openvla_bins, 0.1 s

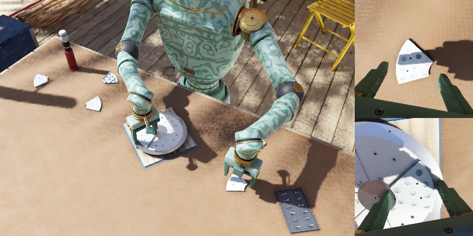R -124 68 1188, -2 65 76, -84 41 -37, 73. L 210 206 1064, 0 66 75, 86 39 -35, 82. Base. Camera 976, 0 -66 -75

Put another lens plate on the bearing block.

128 128 128 128 128 128 170 128 132 133 128 128 128 189 128 128 128
